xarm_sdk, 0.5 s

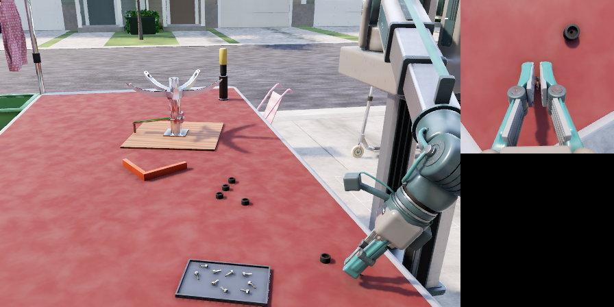R 465 648 34, 43 -26 -87, -52 -85 0, 6. Base. Camera 783 1169 456, -19 -91 -36, -98 20 0
arm.set_servo_cartesian([465.3, 648.5, 33.7, -179.7, -29.9, -31.7])
arm.set_gripper_position(55)
base.move(0.0, 0.0, 0.0)

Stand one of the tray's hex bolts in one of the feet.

arm.set_servo_cartesian([458.3, 648.9, 21.8, -179.7, -29.9, -30.8])
arm.set_gripper_position(2)
